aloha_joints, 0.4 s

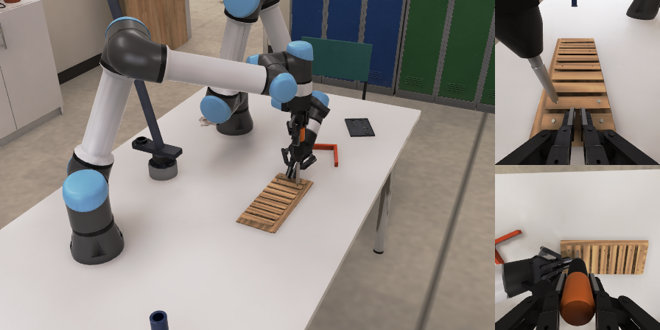R joints 41 24 82 106 90 42, 464 104 206, 2 1 -100, -2 -100 -1, 33. L joints -7 15 142 148 41 77, 430 146 40, -2 -77 -64, -100 2 0, 8. Camera 1014 -1300 1013, -40 76 -52, 89 45 -2
[-0.124, 0.266, 2.483, 2.580, 0.708, 1.349, 0.10, 0.712, 0.410, 1.438, 1.857, 1.577, 0.732, 0.39]

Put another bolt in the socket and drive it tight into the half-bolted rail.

[-0.118, 0.282, 2.485, 2.605, 0.718, 1.361, 0.11, 0.712, 0.413, 1.435, 1.857, 1.577, 0.732, 0.17]
